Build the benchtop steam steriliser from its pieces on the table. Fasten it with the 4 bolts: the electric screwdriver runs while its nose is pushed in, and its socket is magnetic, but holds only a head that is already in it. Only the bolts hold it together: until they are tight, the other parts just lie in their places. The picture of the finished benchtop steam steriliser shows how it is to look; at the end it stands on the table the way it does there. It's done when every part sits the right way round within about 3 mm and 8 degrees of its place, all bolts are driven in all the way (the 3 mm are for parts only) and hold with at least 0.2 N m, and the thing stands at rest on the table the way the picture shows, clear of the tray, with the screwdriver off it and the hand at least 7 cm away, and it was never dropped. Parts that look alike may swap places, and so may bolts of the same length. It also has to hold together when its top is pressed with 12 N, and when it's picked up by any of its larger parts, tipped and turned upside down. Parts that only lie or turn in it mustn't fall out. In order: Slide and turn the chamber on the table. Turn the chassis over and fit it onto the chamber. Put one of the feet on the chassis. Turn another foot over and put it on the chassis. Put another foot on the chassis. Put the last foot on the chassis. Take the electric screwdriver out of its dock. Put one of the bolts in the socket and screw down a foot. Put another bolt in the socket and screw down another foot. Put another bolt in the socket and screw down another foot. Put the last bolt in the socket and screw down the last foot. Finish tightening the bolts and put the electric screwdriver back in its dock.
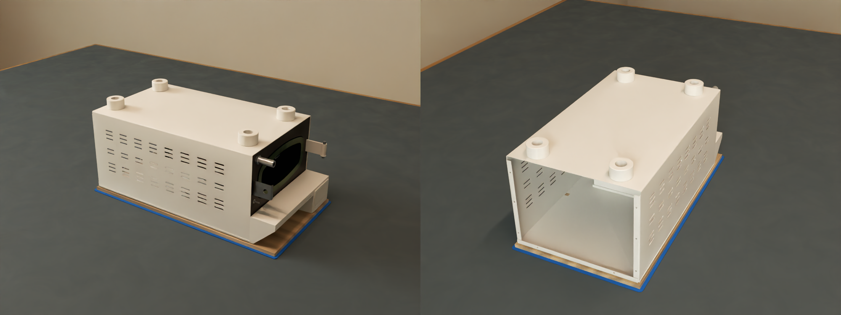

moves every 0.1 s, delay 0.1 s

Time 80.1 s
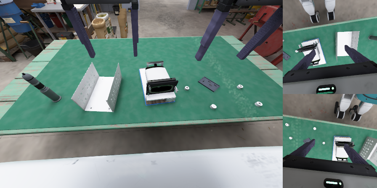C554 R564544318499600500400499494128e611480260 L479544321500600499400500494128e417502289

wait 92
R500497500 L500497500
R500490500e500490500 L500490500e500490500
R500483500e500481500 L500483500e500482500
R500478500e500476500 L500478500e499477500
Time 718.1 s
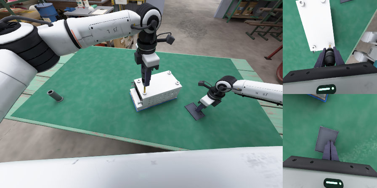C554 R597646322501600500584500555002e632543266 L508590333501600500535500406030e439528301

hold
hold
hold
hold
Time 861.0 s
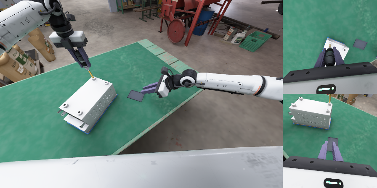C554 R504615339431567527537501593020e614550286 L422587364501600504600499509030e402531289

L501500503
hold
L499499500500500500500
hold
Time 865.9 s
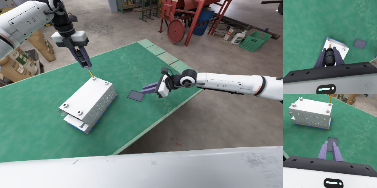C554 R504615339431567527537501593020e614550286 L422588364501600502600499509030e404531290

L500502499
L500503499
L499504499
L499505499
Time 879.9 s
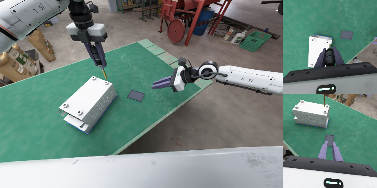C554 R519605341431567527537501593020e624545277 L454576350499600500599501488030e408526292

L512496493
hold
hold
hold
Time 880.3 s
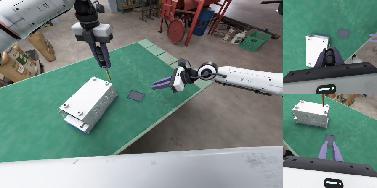C554 R519606341431567527537501593020e624545277 L457575349500600500599500487030e409526293

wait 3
R499500500 B500500504
R495500501500498500500 L494499498500499500500 B500500515
R486500502500496500500 L484499494500497500500 B500500530
R477500502500495499500 L475500491500495499500 B500500545
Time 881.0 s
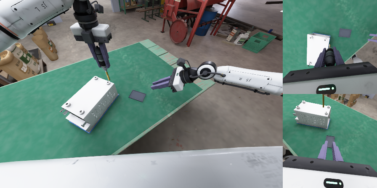C554 R516606341430567525535501594020e622545279 L453575347499600500599501489030e406526291

R473500501500495499500 L473500489500495499500 B500500556
R475499501500495500500 L475499489500495500500 B500500563
R481499501500496500500 L481499491500495500500 B500500568
R487500500501497500500 L487499493 B500500570
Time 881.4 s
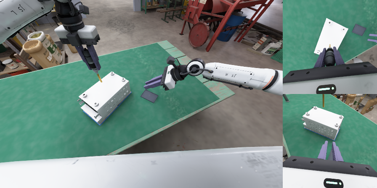C554 R506605341429567520527501596020e615547286 L443576343500600500600500497030e397527286

R493500500 L492499496499499501500 B500500568
R499500500 L499499499 B500500562
R507500500500501500500 L507499503500501500500 B500500553
R514500499500503500500 L514499506500503500500 B500500542
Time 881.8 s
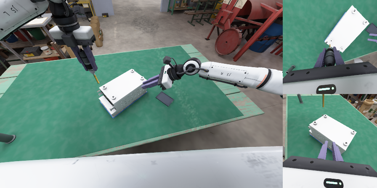C554 R506606342429567520526500596020e615547286 L442576343500600500600500497030e397527285

R519500499500504500500 L519499508500504500500 B500500529
R524500499500505500500 L524499510500505501500 B500500514
R526500498500506501500 L527499511501506501500
R523500498500505501500 L525499509501505500500
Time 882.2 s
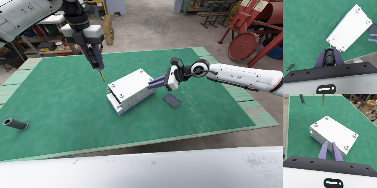C554 R515606341430567525534500594020e621546280 L452576347500600500599500490030e405527291

R515500498500503500500 L517499506500503500500
R506500498 L507499503
R502500499500501500500
R501500500 L501499500501501499500
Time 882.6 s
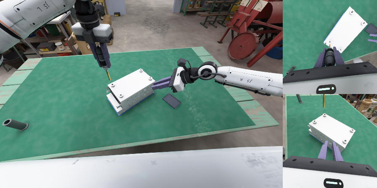C554 R519605340431567527537500593020e624545276 L457576349499600500599500487030e410526293

hold
L500500500500500500500
R500500500
L500499500
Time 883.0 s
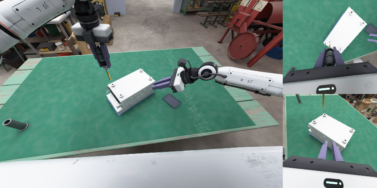C554 R519606341431567528537500593020e624546276 L457576349500600500599500486030e409526293

hold
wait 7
L499505499
L498512499
L498515499
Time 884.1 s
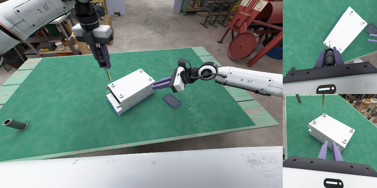C554 R519606341431567528537500593020e624546277 L457578349500600500599500486030e408528292

L499513499501500499500
L500508499
hold
hold
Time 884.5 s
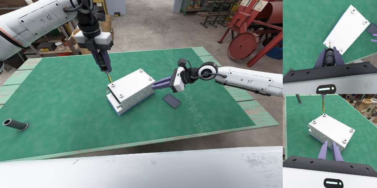C554 R519606341431567528537500593020e624546277 L456582348501600501599499486030e407530292

hold
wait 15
L501503501
L501507504
L501509505500499501500
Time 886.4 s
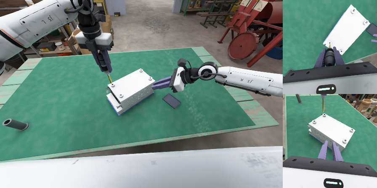C554 R519606341431567528537500593020e624546277 L457584349501600501599499486030e407531292

L501507504
L501506502500500500500
L500506501
L500504501
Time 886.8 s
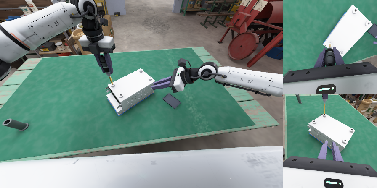C554 R519606341431567528537500593020e624546277 L457587350500600501599500487030e408532293

hold
hold
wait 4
L500500499
L500503499
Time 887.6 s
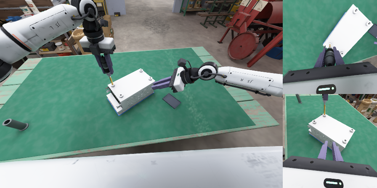C554 R519606341431567528537500593020e624546276 L457588350500600501599500487030e408532293

L499505499
L499505500
L500505500
L501506500
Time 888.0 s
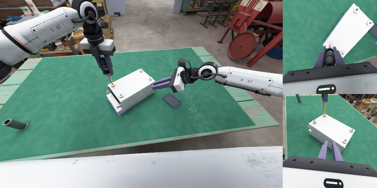C554 R519605341431567528537500593020e624546277 L457590350500600501599500487030e408533293

hold
L500505500
L500505500
hold
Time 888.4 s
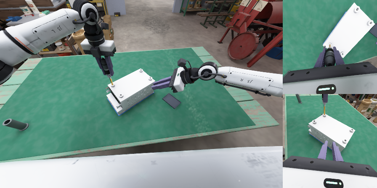C554 R519606341431567528537500593020e624546277 L457590350500600501599500487030e408533293

L500505500
L500506500
hold
hold
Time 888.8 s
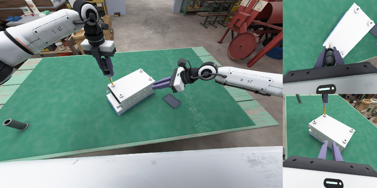C554 R519605341431567528537500593020e624546277 L457591350500600501599500488030e408534293

hold
L500506500
hold
L500506500
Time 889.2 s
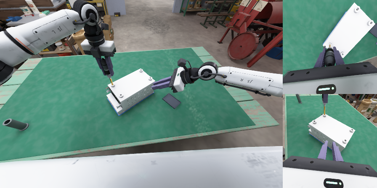C554 R519605341431567528537500593020e624546277 L457591350500600501599500487030e408534293

hold
L500506500
hold
L500507500
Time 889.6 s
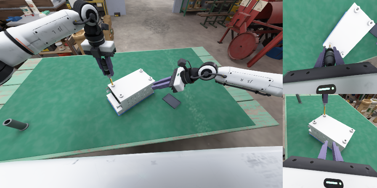C554 R519605341431567528537500593020e624546277 L457591350500600501599500487030e408534293

hold
hold
hold
hold
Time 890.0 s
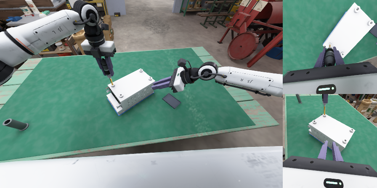C554 R519605341431567528537500593020e624546277 L457591350500600501599500487030e408534293

hold
hold
hold
hold
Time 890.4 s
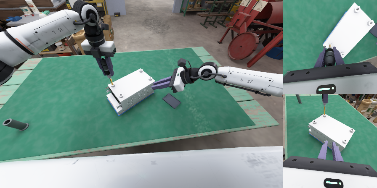C554 R519605341431567528537500593020e624546277 L457591350500600501599500487030e408534293

Le500507500
hold
hold
hold
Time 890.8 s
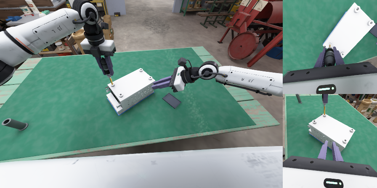C554 R519604341431567528537500593020e624545277 L457590350500600501599500487030e408534293

hold
hold
L500506500
hold
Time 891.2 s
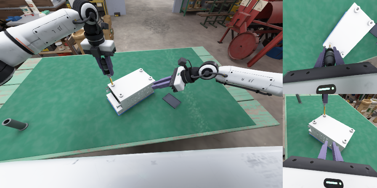C554 R519605341431567528537500593020e624545277 L457590350500600501599500487030e408534293

hold
hold
hold
hold
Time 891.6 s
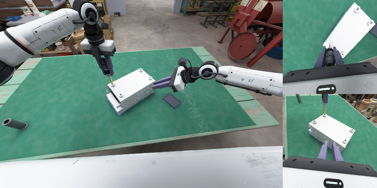C554 R519605341431567528537500593020e624545277 L457590350500600501599500487030e408534293

hold
hold
hold
hold
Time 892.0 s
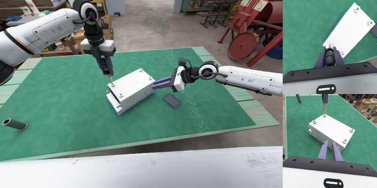C554 R519605341431567528537500593020e624545277 L457590350500600501599500487030e408534293

hold
hold
hold
hold
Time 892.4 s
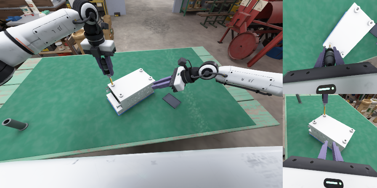C554 R519605341431567528537500593020e624545277 L457590350500600501599500487030e408534293

hold
hold
hold
hold
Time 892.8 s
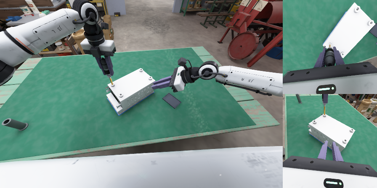C554 R519605341431567528537500593020e624545277 L457590350500600501599500487030e408534293

hold
hold
hold
hold
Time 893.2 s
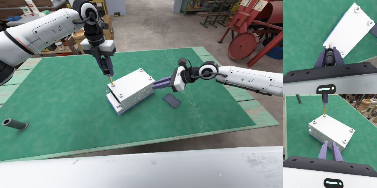C554 R519605341431567528537500593020e624545277 L457590350500600501599500487030e408534293

hold
hold
hold
hold
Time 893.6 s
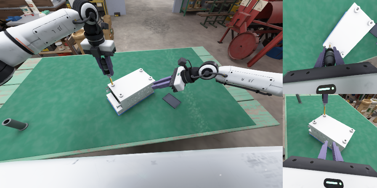C554 R519605341431567528537500593020e624545277 L457590350500600501599500487030e408534293

hold
hold
hold
hold
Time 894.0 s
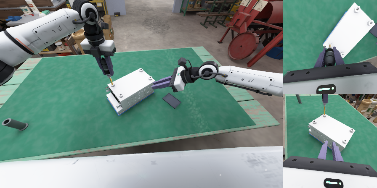C554 R519605341431567528537500593020e624545277 L457590350500600501599500487030e408534293

hold
hold
hold
hold
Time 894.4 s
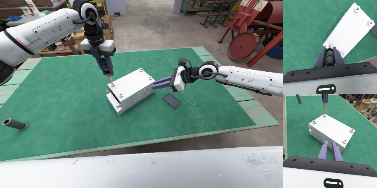C554 R519605341431567528537500593020e624545277 L457590350500600501599500487030e408534293

hold
hold
hold
hold
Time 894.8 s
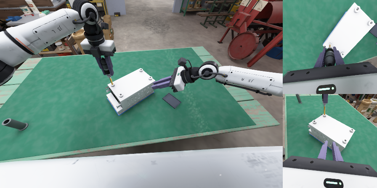C554 R519605341431567528537500593020e624545277 L457590350500600501599500487030e408534293

hold
hold
hold
hold
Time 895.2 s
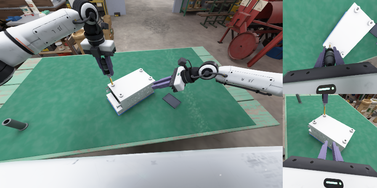C554 R519605341431567528537500593020e624545277 L457590350500600501599500487030e408534293

hold
hold
hold
hold
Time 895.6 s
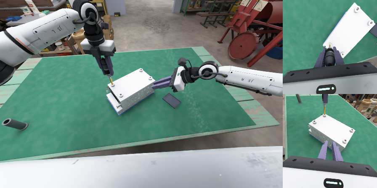C554 R519605341431567528537500593020e624545277 L457590350500600501599500487030e408534293

hold
hold
hold
L500504500
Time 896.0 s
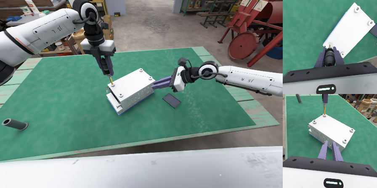C554 R519605341431567528537500593020e624545277 L457590350500600501599500487030e408534293

L500501500
L500499500
L500498499
L500495499
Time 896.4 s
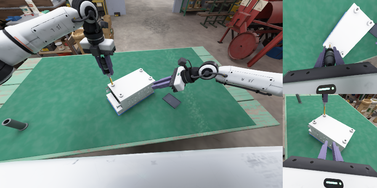C554 R519605341431567528537500593020e624545276 L457589350500600501599500487030e408533292

L500489499
L503484495500501500500
L507485489500503500500
L513490480500507500500
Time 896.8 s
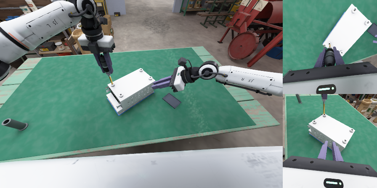C554 R519604341431567528537500593020e624545277 L458584348500600501599500485030e408531292

L520493470499510500500
L523495464499512500500
L524496464500512500500e497494498
L519498471499510500500e498490499
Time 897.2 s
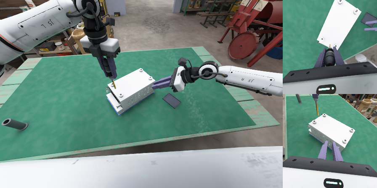C554 R519604341431567527537500593020e624545276 L468581333500600502595500468030e406530291

L514498480499507499500
L509499489499504499500
L503500496
hold
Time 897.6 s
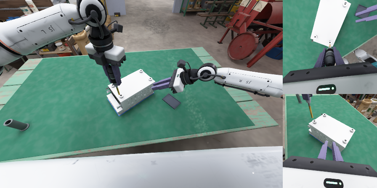C554 R519607340431567527537500593020e624546277 L472583327501600501592499462030e406530291

hold
hold
hold
L500500500
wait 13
L501503503
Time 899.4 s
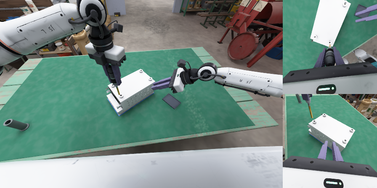C554 R519607341431567528537500593020e624546277 L472583328501600500592499462030e406531291

L502508506
L503510506
L502509504
L501507502
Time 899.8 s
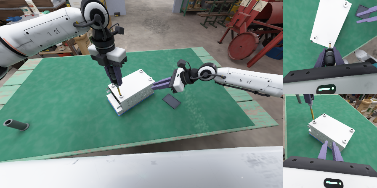C554 R519607341431567528537500593020e624546276 L473587330501600500592499462030e407532292

L501505500
L501503500
hold
L500499500
